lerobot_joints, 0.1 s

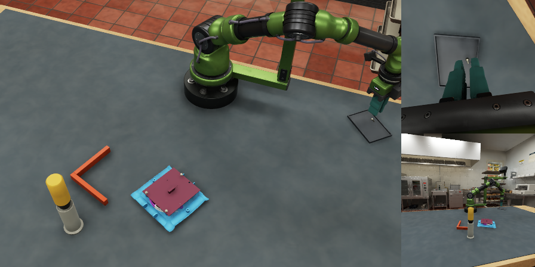R joints -64 54 51 83 -66 76 45, -47 495 50, 0 -1 -100, -84 55 0, 12. Camera 990 333 993, -61 -23 -76, -35 94 0
{"j1.pos": -64.0, "j2.pos": 54.0, "j3.pos": 51.4, "j4.pos": 83.1, "j5.pos": -65.5, "j6.pos": 76.2, "j7.pos": 44.9, "grip.pos": 13}

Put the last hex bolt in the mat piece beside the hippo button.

{"j1.pos": -64.3, "j2.pos": 53.8, "j3.pos": 51.1, "j4.pos": 83.3, "j5.pos": -65.8, "j6.pos": 76.2, "j7.pos": 45.3, "grip.pos": 10}
